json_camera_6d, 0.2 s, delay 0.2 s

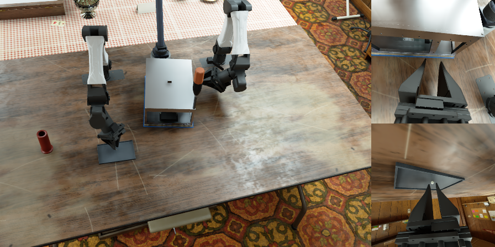R -292 94 1549, 42 80 42, 58 -60 55, 14. L 68 -206 1767, -79 32 52, 10 -77 63, 32. Camera 2071, 9 -62 -78
{"right": {"position": [-0.292, 0.094, 1.549], "rotation": [-0.696, -0.013, 0.718, 0.580, -0.599, 0.552], "gripper": 0.014}, "left": {"position": [0.068, -0.206, 1.767], "rotation": [-0.605, -0.549, -0.577, 0.099, -0.770, 0.630], "gripper": 0.032}}

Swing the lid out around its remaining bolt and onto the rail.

{"right": {"position": [-0.291, 0.088, 1.542], "rotation": [-0.696, -0.016, 0.718, 0.580, -0.601, 0.550], "gripper": 0.014}, "left": {"position": [0.068, -0.206, 1.767], "rotation": [-0.604, -0.549, -0.578, 0.098, -0.770, 0.630], "gripper": 0.032}}
